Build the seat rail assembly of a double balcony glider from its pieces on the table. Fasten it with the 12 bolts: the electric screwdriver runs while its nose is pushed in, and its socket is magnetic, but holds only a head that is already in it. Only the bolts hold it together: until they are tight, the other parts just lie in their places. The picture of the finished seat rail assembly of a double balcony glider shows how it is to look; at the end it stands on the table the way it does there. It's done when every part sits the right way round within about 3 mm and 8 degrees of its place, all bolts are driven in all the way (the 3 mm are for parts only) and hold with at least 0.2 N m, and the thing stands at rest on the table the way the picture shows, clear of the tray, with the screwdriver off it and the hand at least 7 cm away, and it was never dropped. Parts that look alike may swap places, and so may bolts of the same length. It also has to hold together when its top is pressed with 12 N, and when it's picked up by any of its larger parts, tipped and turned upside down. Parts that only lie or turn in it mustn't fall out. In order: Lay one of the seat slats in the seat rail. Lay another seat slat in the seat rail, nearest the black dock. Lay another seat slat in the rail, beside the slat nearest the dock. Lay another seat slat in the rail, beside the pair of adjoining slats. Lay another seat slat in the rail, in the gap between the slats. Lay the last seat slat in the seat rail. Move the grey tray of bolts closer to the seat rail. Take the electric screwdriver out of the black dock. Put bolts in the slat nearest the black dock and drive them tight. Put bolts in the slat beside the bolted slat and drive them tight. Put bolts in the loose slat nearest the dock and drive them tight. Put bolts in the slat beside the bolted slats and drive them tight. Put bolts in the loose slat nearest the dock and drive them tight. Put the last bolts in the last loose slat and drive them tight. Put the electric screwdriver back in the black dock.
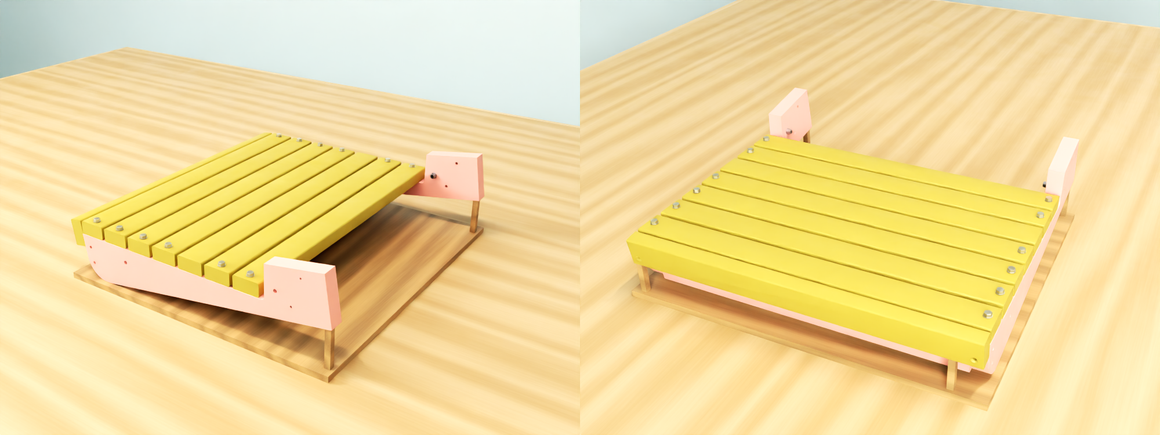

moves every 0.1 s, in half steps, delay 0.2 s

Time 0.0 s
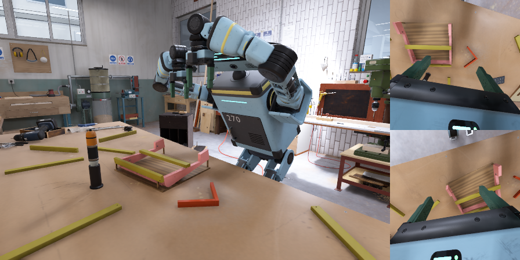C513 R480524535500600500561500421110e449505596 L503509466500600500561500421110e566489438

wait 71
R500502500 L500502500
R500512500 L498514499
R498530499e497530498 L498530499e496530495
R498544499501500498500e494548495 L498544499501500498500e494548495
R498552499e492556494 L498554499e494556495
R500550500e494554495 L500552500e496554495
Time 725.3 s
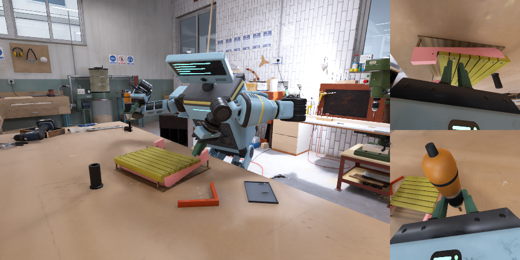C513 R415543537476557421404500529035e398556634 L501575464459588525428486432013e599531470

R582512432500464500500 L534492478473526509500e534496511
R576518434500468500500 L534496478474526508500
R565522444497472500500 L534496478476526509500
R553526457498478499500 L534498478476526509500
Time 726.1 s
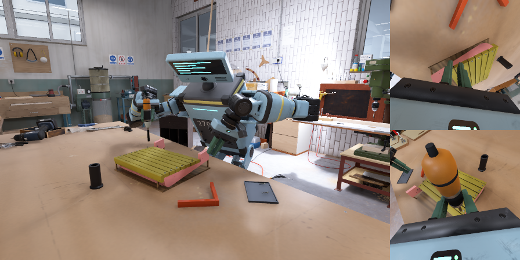C513 R442551514510556418401500488035e402565612 L515572455452587507414455475013e615533475

R500506500 L535498481474526511500
R499506502 L535500481476526509500
R499506502 L533502483474526508500
R500504500 L529500482473526509500
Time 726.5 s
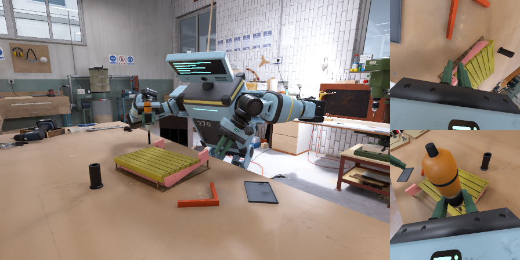C513 R443553514510556418401500488035e402566612 L522571451447584500416447502013e623535480

R500504500 L530502480474526511500
L530502480474526511500
R500500500 L531502479474524511500
L533504480476526509500
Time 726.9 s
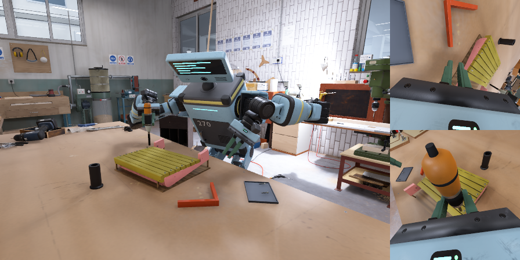C513 R443554514510556418401500488035e402567613 L529572447440580495422444529013e631537485

L532504482474526508500
L529504482473526509500
L532506482474526511500
L533508483474526511500e523512523
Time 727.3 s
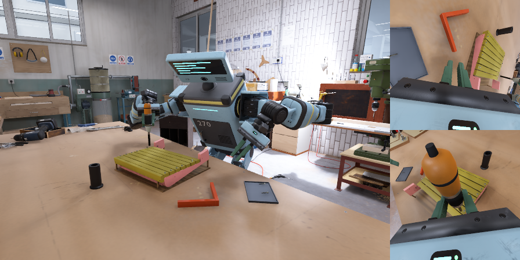C513 R443554514510556418401500488035e402567613 L536573443434575492434448554013e637538490

Re493496500 L532510484474526511500
R502498501 L532510484473526509500
L531508483473526509500
L531512483474526511500
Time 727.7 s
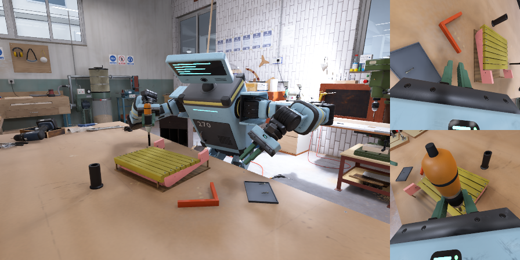C513 R443555513510556418401500488035e401566612 L543574439427567492451456575013e641540495

L530514480476526509500
L529514482474526508500
L529516485473526509500
L532522484473526509500
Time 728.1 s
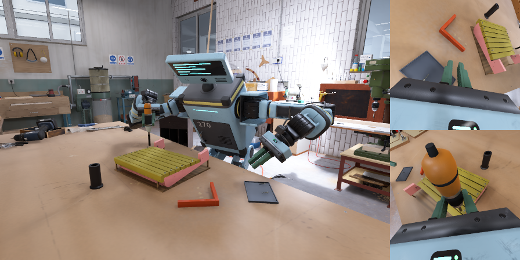C513 R443554514510556418401500488035e401566612 L549577435421561494470469590013e643540496

L531530483474526511500
L531536483474526511500
L529544485476524509500
L524548488480520507500
